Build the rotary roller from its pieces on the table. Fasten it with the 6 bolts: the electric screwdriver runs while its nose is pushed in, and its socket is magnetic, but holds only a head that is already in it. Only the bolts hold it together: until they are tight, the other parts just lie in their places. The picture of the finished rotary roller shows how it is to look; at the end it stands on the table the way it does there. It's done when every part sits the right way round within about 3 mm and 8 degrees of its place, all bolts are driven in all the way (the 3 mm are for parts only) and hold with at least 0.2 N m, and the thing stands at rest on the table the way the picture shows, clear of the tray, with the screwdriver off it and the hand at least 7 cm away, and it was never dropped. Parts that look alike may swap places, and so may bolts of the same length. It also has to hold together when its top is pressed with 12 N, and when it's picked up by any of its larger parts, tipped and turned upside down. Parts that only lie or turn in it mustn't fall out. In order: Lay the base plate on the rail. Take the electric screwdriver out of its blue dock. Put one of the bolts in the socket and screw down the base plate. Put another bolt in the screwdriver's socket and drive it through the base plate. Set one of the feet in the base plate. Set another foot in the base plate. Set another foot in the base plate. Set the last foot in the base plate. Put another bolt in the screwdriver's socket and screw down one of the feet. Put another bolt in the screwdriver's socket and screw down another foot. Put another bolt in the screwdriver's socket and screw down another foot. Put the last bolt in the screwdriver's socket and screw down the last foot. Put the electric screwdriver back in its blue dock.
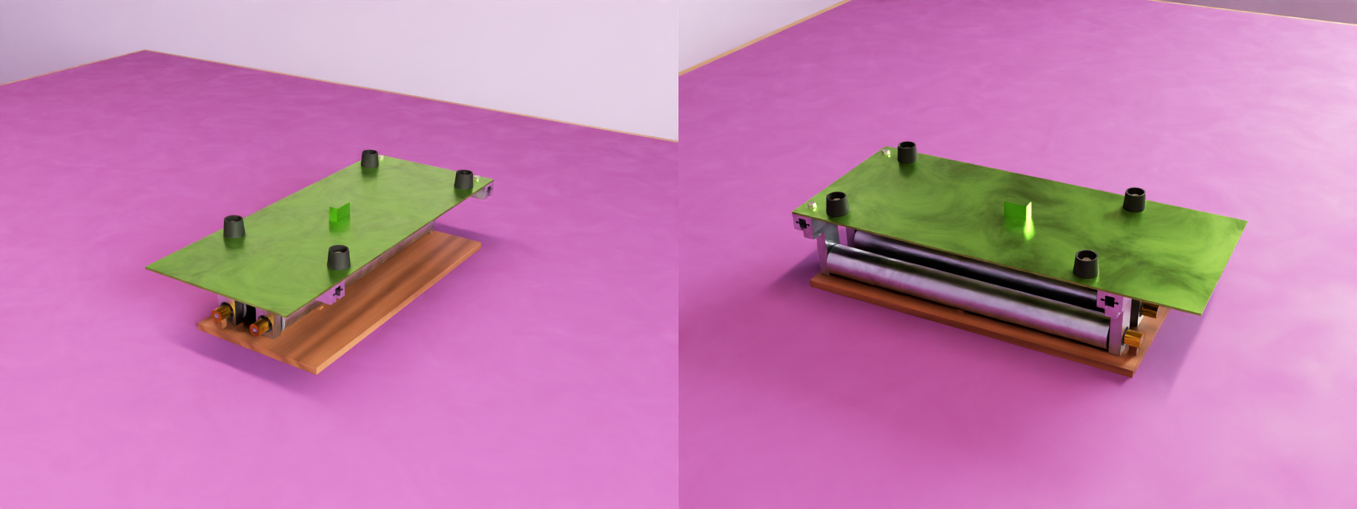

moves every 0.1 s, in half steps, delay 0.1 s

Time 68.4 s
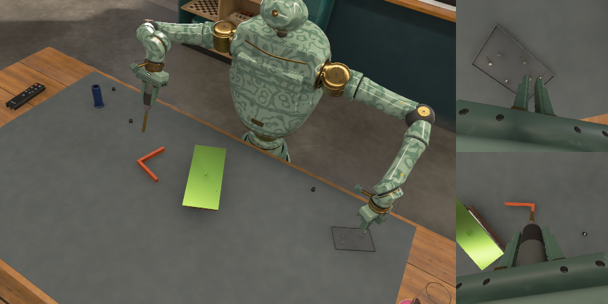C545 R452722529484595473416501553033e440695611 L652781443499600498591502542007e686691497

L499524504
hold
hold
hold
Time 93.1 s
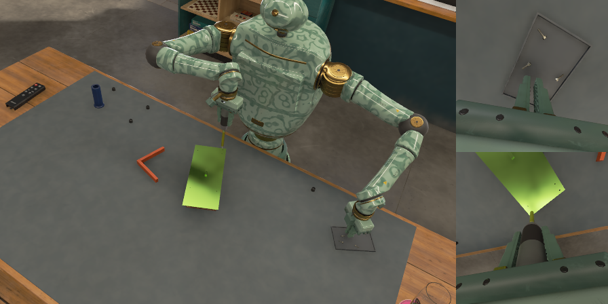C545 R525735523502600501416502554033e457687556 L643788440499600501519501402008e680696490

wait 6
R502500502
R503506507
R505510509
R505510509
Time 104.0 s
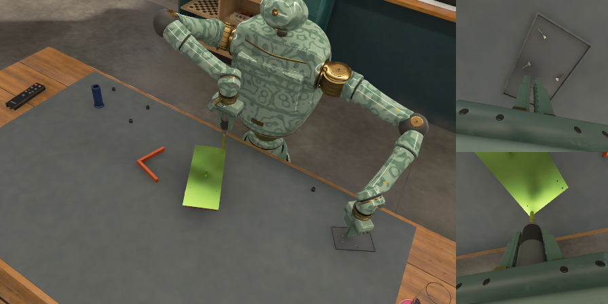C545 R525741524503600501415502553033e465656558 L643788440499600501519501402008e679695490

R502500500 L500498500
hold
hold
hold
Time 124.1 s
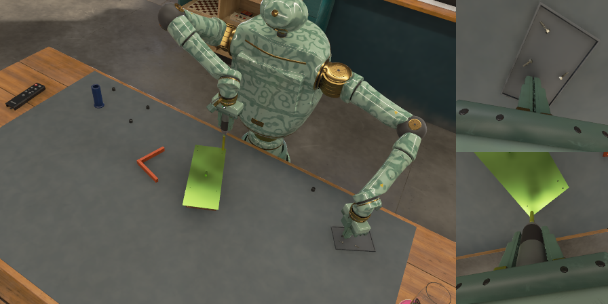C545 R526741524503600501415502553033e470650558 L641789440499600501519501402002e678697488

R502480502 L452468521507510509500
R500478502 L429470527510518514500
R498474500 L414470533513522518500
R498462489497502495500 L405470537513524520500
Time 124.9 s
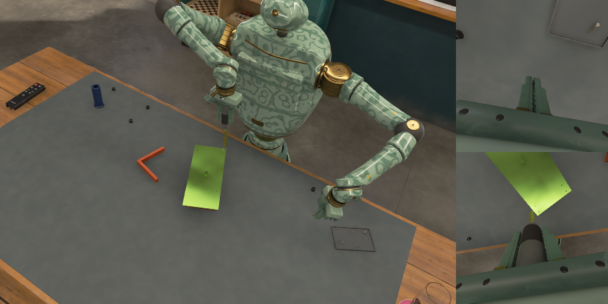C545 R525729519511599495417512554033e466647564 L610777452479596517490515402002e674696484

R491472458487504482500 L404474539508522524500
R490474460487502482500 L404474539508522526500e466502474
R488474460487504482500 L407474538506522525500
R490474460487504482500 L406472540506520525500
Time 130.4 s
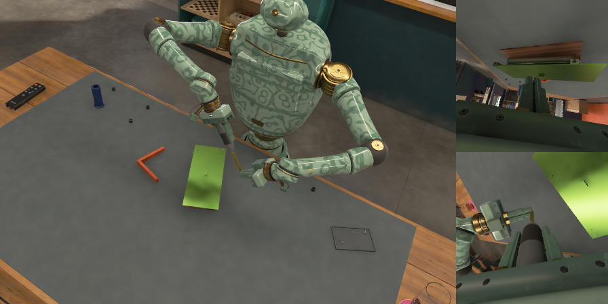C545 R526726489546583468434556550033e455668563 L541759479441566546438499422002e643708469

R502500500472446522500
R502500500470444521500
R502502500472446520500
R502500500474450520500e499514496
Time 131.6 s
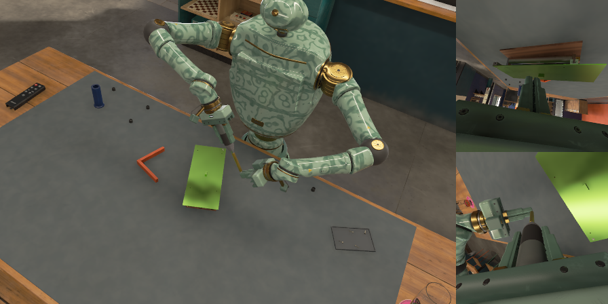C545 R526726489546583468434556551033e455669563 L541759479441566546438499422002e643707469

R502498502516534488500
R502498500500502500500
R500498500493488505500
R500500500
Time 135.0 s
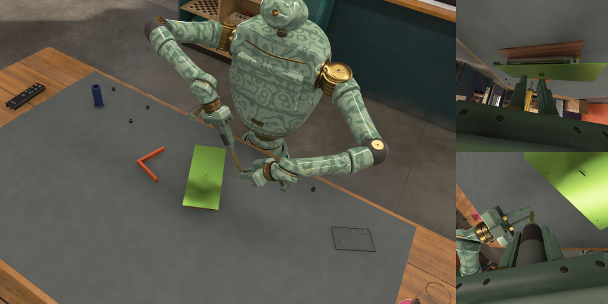C545 R526726489545583468445555564033e456667563 L541759479441566546438499422018e643707468

hold
hold
hold
hold
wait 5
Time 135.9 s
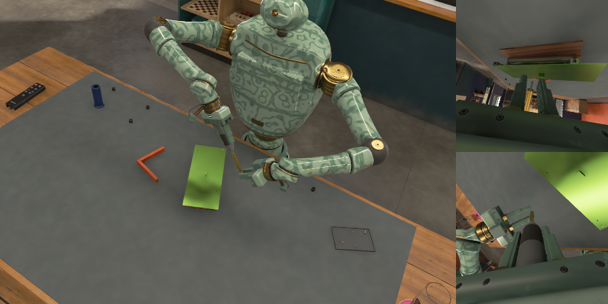C545 R526726489545583468445555564033e456667563 L541759479441566546438499422018e643707468

hold
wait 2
R500494502 L502504500
R497490506 L504510499
R495484507e498488510 L517510493496500497500
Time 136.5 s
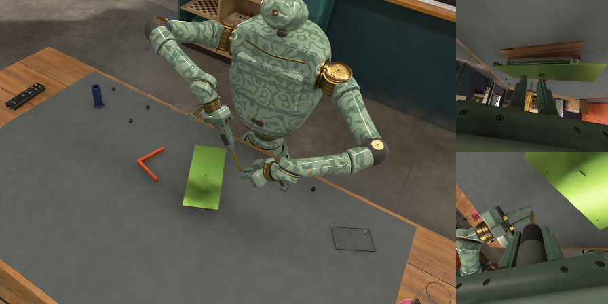C545 R526726489545583468445555564033e456667563 L541760479441566546438499422018e643707469

R491478509 L535498481489502490500
R484478514502498502500 L557478473483504483500
R473482526505496509500 L572460467478506476500
R465486541508494515500 L581450464474506472500
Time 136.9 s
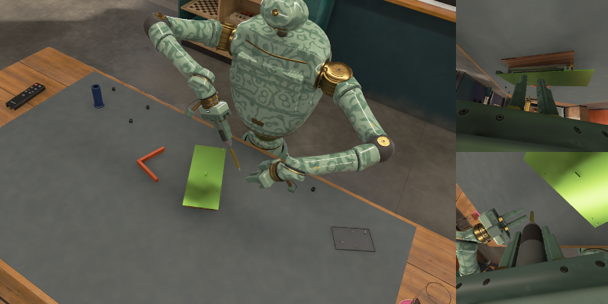C545 R523722491545584469444553564033e455664566 L550758474447574541437497423018e647704469

R460492556511490522500 L583446465473508469500
R457500564512488526500 L583446465473508469500
R457508564514488529500 L581446463475508470500
R455512564516488529500 L581448461475508470500
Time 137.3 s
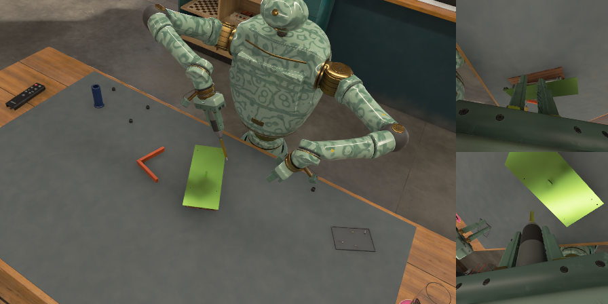C545 R515722502532592478433539563033e454659572 L567747466465590527432496426018e654692471

R453516563516486527500 L581450463475508468500
R453514563516486527500 L579452464475508468500
R451512563518486527500 L574452465477508470500
R456514558516488525500e508478513 L568456470480508472500
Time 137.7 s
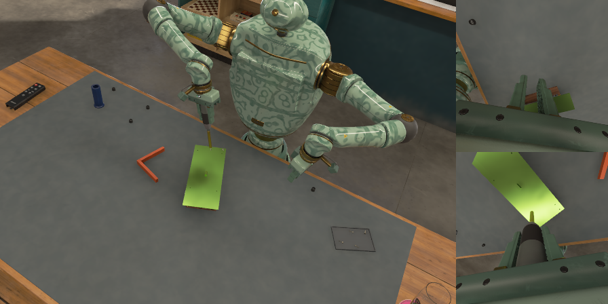C545 R506726515515598490421518559033e453655577 L584736458487599511428498430018e659685473

R466522549515488523500 L554466476485506477500
R474530536512492516500 L537478484490504484500
R484536522507496509500
R492532511 L506496499
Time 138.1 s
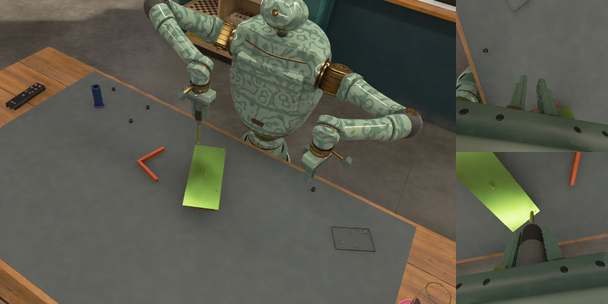C545 R499732524502600500416502554033e454653579 L594730453500600502426501433018e661681475

R497516504
hold
hold
hold
R500498502
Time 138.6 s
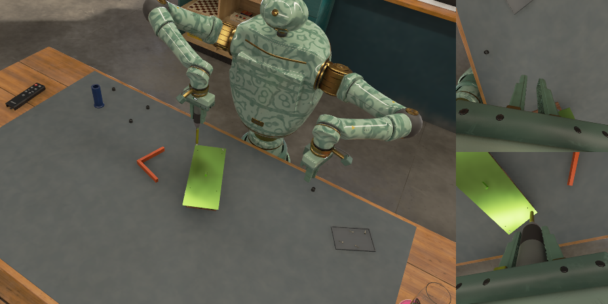C545 R499735525502600500416501554033e453655578 L594729453500600502426501433018e661680475

hold
hold
hold
hold
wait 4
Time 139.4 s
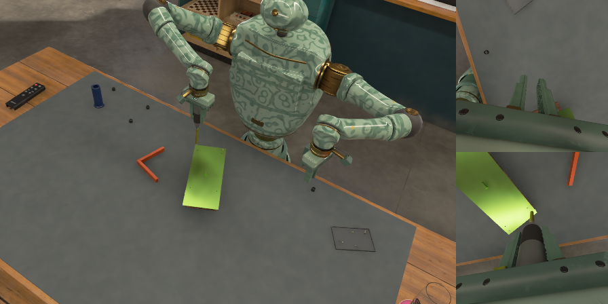C545 R499735525502600500416501554033e453655578 L594729453500600502426502433018e661680475

R502498502
R505502507
R507506509
R506508511
R505508509
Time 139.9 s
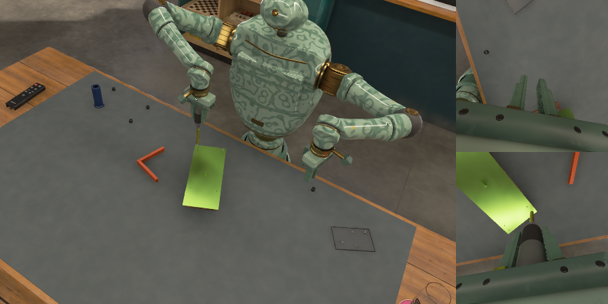C545 R500736526502600500416501554033e453655578 L594729453500600502426502433018e661680475

R503504507
R501502504
R500502502
hold
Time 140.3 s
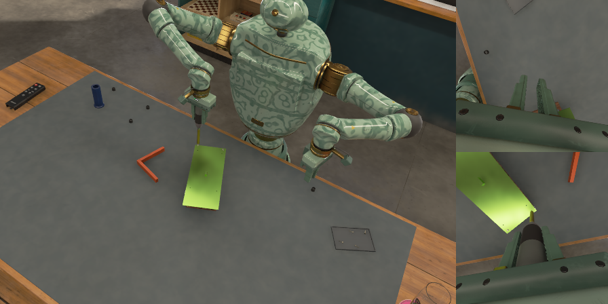C545 R500738527501600500416501554033e453656578 L594729453500600502426502433018e661680475

R500500500
R502500500
R502502502
hold
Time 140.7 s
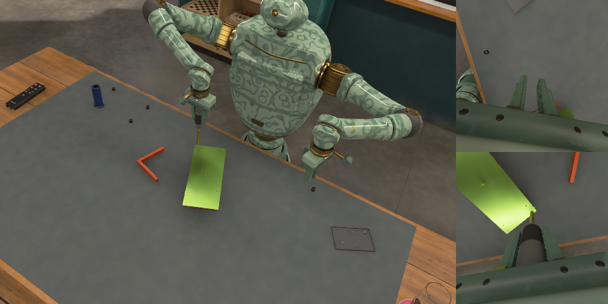C545 R500738527501600500416501554033e453656577 L594729453500600502426501433018e661680475

hold
R500500500
hold
hold
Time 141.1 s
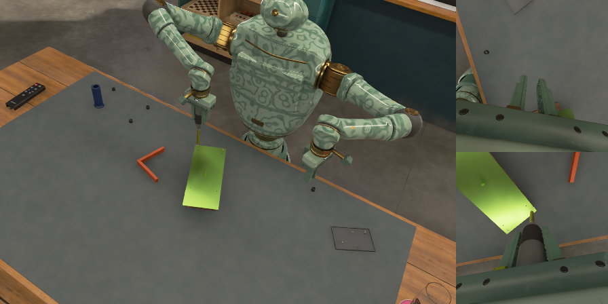C545 R500738527501600500416501554033e453656578 L594730453500600502426502433018e661680475

hold
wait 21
R502496500
R502494500
hold
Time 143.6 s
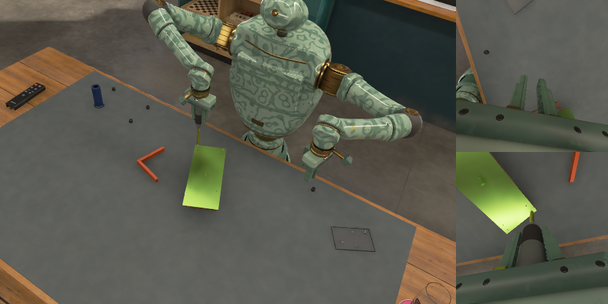C545 R500738527502600500416501554033e453656577 L594730453500600502426502433018e661680475

R502498500
R502502500
hold
R500500502
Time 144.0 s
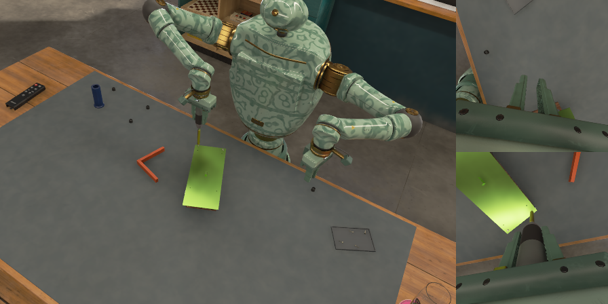C545 R500738527502600500416501554033e453656577 L594729453500600502426501433018e661680475

R500502502
hold
hold
R500500500
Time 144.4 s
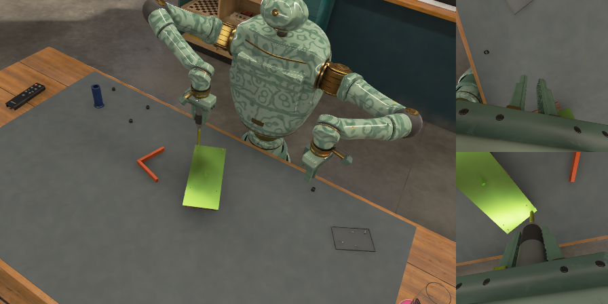C545 R500738527502600500416501554033e453656577 L594729453500600502426501433018e661680475

hold
hold
hold
hold
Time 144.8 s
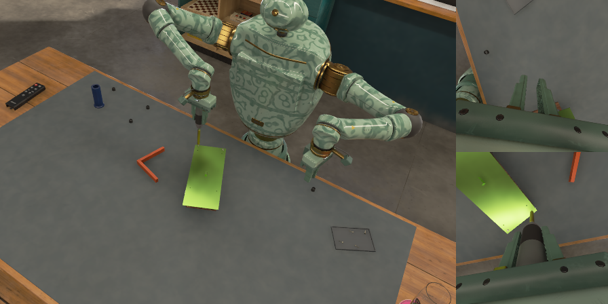C545 R500738527502600500416501554033e453656577 L594729453500600502426502433018e661680475

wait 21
R500498502
R500494502
hold
R500498500
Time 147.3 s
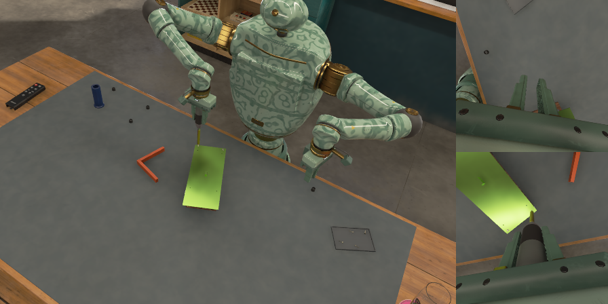C545 R500738527502600500416501554033e453656577 L594730453500600502426502433018e661680475

hold
R500502500
R502502500
hold
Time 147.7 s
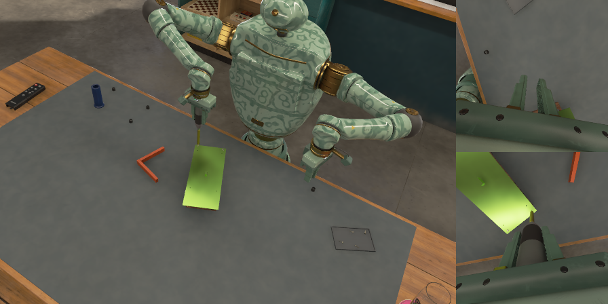C545 R500738527502600500416501554033e453656577 L594729453500600502426501433018e661680475

hold
R500498502
R500500502
R500502502
R502502502
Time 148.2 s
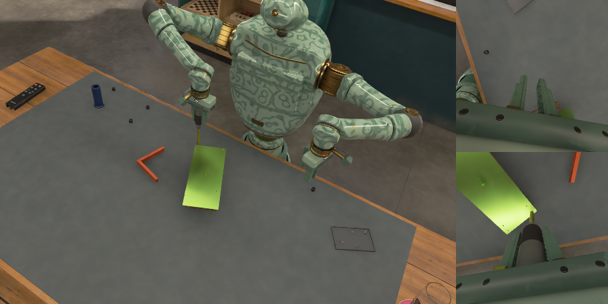C545 R500739527502600500416501554033e453656577 L594729453500600502426501433018e661680475

R502502500
hold
R500500502
R500500502
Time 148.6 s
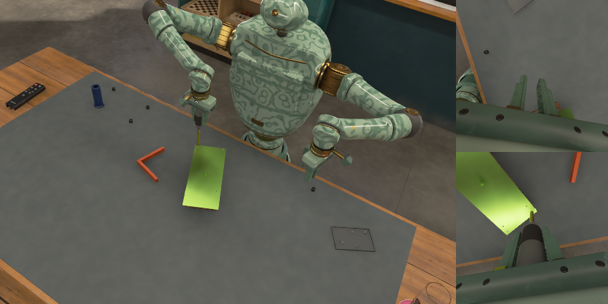C545 R500740527501600500416501554033e453657576 L594729453500600502426502433018e661680475

R502502502
hold
R502502502
hold
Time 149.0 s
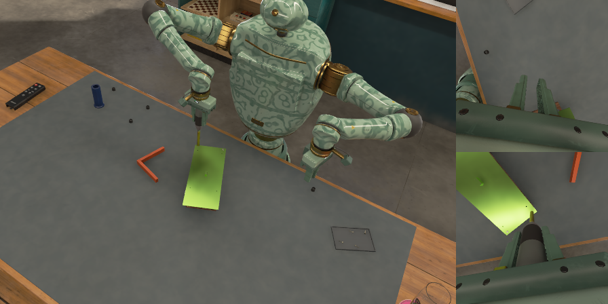C545 R500740527501600500416501554033e453657576 L594729453500600502426501433018e661680475

hold
hold
R500500500
hold
hold
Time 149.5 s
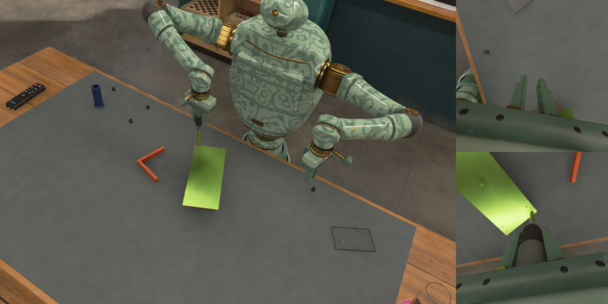C545 R500740527501600500416501554033e453657576 L594730453500600502426502433018e661680475

hold
hold
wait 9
R498500500
R498500498
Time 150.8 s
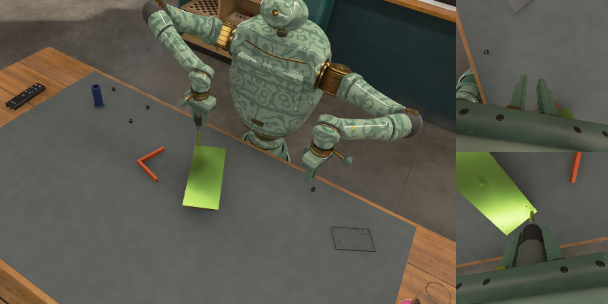C545 R500740527501600500416501554033e453657576 L594729453500600502426501433018e661680475

R501500496
R504500499
R506500503
R505500505
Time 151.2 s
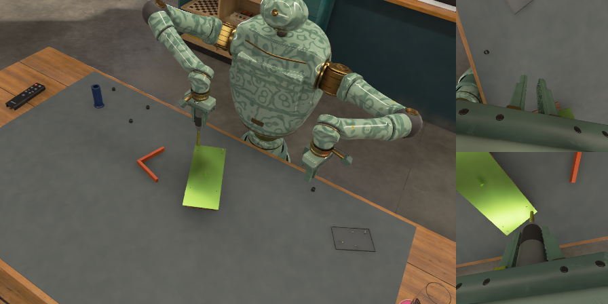C545 R500740526501600501416501554033e453657576 L594729453500600502426501433018e661680475

R503500507
R499500508
R497500506
R495500503
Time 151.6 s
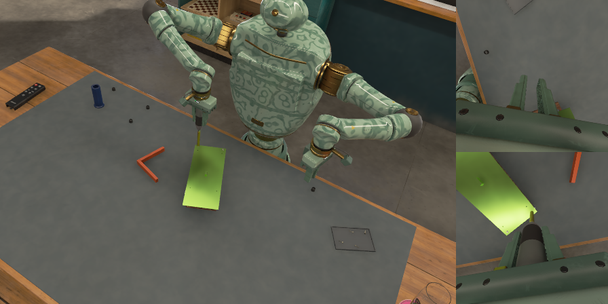C545 R500740527501600499416501554033e453657577 L594730453500600502426502433018e661680475

R496500501
R496500499
R499500496
R501500496
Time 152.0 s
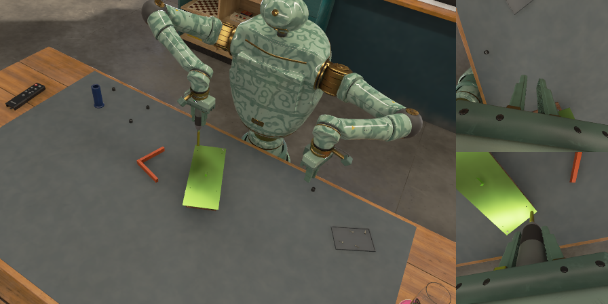C545 R500740527502600500416502554033e452658577 L594729453500600502426501433018e661680475

R502500500
R504500503
R501500504
hold
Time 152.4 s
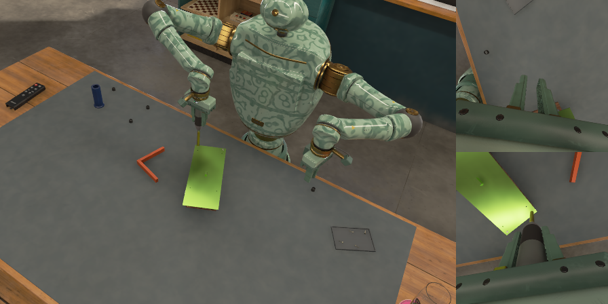C545 R500740526502600500416501554033e453657576 L594729453500600502426501433018e661680475

hold
hold
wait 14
R502504500
R502506500
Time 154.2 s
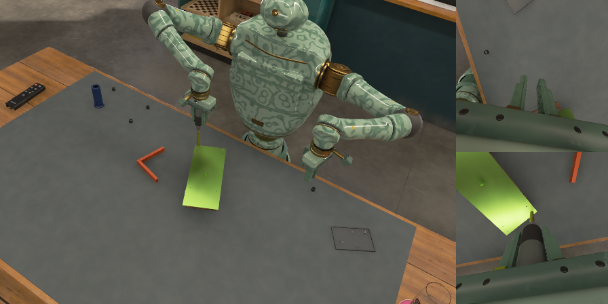C545 R500740527502600500416501554033e453657577 L594729453500600502426501433018e661680475

R500506500
hold
R500506502
hold
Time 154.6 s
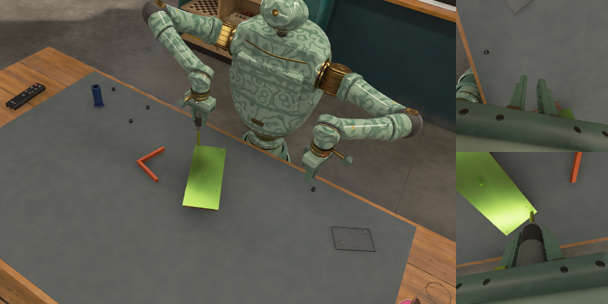C545 R500741526502600500416501554033e453657576 L594729453500600502426501433018e661680475

R500506502
hold
hold
hold
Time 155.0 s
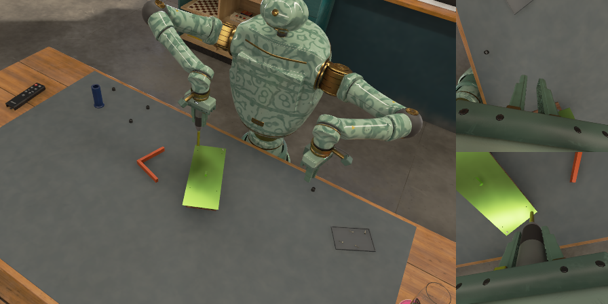C545 R500741527502600500416501554033e453658576 L594729453500600502426501433018e661680475

hold
hold
R500506500
hold
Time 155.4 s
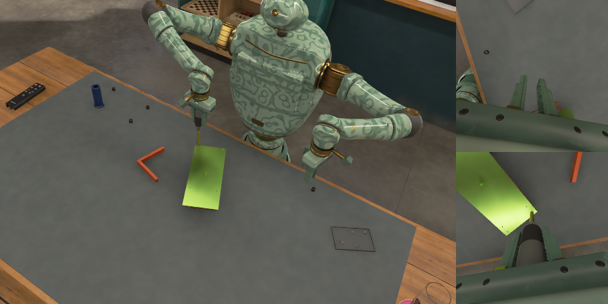C545 R500741527502600500416501554033e453658576 L594729453500600502426501433018e661680475

hold
R500506502
R500508502
hold
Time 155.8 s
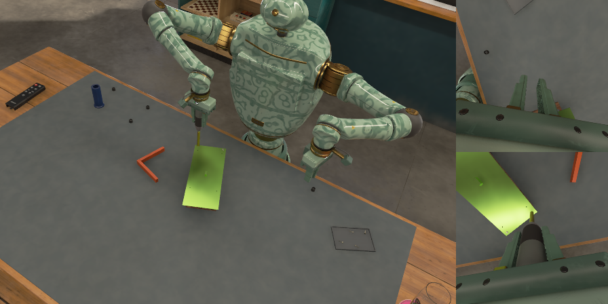C545 R500741527502600500416501554033e453658576 L594729453500600502426501433018e661680475

hold
hold
hold
R500508500
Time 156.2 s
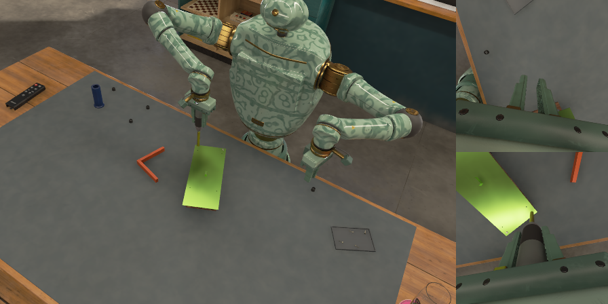C545 R500742527502600500416501554033e452658576 L594729453500600502426501433018e661680475

hold
hold
R500506502
hold
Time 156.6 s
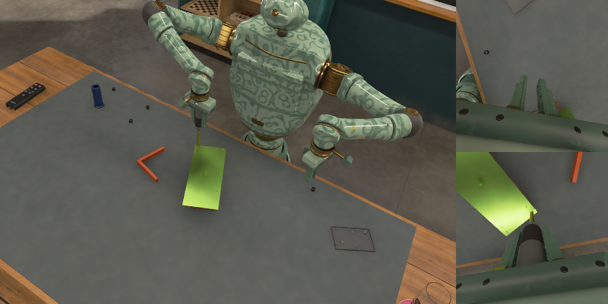C545 R500742526501600500416501554033e453658576 L594729453500600502426501433018e661680475

hold
R500508500
hold
hold
